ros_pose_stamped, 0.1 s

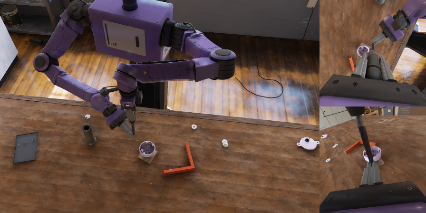R 433 153 833, 34 87 -36, 93 -36 0, 1. L 438 166 1001, 0 0 -100, -96 -27 0, 31. Base. Camera 1048 521 1923, -58 -22 -79, -36 93 0
right_pose: {position: {x: 0.4334, y: 0.1526, z: 0.8329}, orientation: {x: -0.681, y: -0.465, z: -0.466, w: 0.321}}
right_gripper: {position: 0.0010}
left_pose: {position: {x: 0.4379, y: 0.1660, z: 1.0011}, orientation: {x: 0.796, y: -0.606, z: -0.002, w: 0.001}}
left_gripper: {position: 0.0309}
base: {forward: 0.0000, left: 0.0000, turn_left: 0.000}

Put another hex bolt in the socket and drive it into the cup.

right_pose: {position: {x: 0.4333, y: 0.1525, z: 0.8333}, orientation: {x: -0.680, y: -0.465, z: -0.467, w: 0.322}}
right_gripper: {position: 0.0004}
left_pose: {position: {x: 0.4377, y: 0.1659, z: 1.0017}, orientation: {x: 0.796, y: -0.606, z: -0.002, w: 0.000}}
left_gripper: {position: 0.0011}
